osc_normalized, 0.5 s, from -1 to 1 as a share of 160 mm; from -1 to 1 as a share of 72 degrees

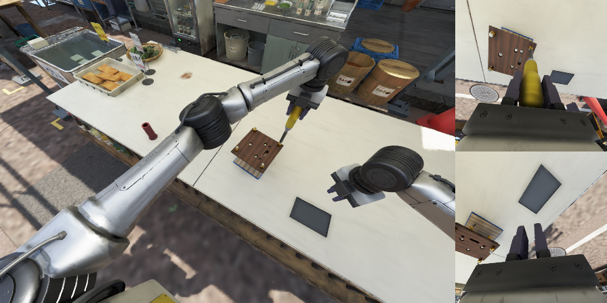R 501 -185 229, 0 0 -100, -70 -71 0, 15. L 676 26 314, 1 1 -100, 1 -100 -1, 34. Base. Head 30 58. Camera 219 34 682, 46 27 -85, 50 -87 0

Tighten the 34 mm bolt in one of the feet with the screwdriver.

[0.000, 0.000, 0.000, 0.000, 0.000, 0.000, 0.68, 0.000, 0.000, -0.073, 0.000, 0.000, 0.000, 0.99, 0.000, 0.000, 0.000, 0.000, 0.000]
